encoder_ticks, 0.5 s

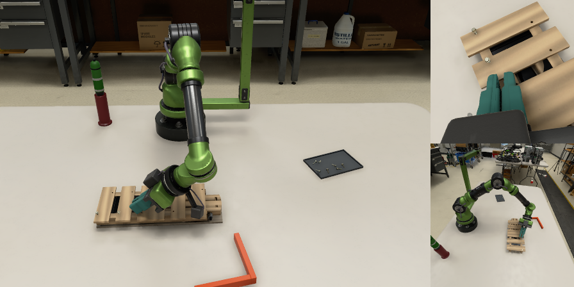R joints -9 49 0 83 -71 91 109, 453 -80 62, -19 -71 -68, -97 26 0, 6. Camera 1177 86 723, -83 2 -56, 3 100 0
1951,2605,2049,2997,1243,3080,3286,6

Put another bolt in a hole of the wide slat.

1860,2695,1970,2934,1160,3202,3264,4
